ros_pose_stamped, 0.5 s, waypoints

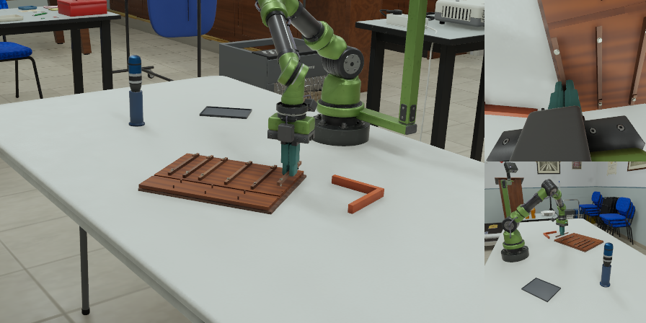R 364 229 46, -1 0 -100, 53 -85 -1, 6. Camera 1341 1396 598, -55 -76 -33, -81 58 2
pose: {position: {x: 0.3636, y: 0.2285, z: 0.0464}, orientation: {x: -0.961, y: -0.276, z: 0.002, w: 0.003}}
gripper: {position: 0.0056}

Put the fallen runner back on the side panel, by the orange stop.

pose: {position: {x: 0.3621, y: 0.2307, z: 0.0366}, orientation: {x: -0.961, y: -0.276, z: 0.001, w: 0.002}}
gripper: {position: 0.0001}
